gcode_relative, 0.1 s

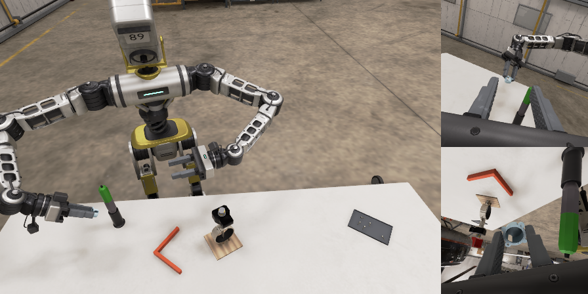R 419 -294 230, 0 78 -63, -88 -30 -37, 31. L 431 3 341, 0 -100 -1, -100 0 9, 46. Base. Camera 1045 -23 944, -72 22 -65, 31 95 -3

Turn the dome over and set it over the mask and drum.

T1 G91 G1 X1.0 Y19.5 Z11.3 A3.7 B-0.9 C0.8 S1.2
T2 G91 G1 X0.9 Y-1.7 Z0.6
